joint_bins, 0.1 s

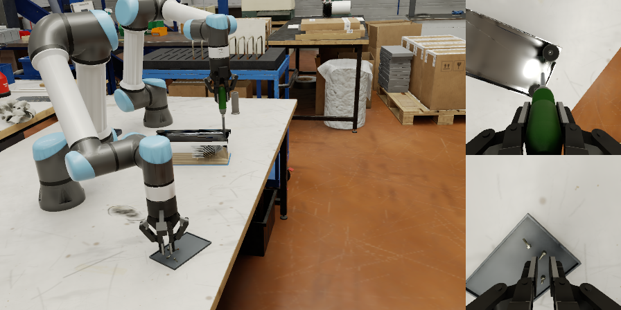R joints -41 21 115 135 90 -151, 543 -665 41, 0 0 -100, -94 -35 0, 13. L joints 29 16 84 100 90 -31, 524 9 264, 1 0 -100, 86 50 1, 30. Camera 982 -1584 703, -24 89 -38, 97 24 -4

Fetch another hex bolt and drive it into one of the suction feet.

128 128 128 128 128 128 40 128 128 129 129 128 128 0
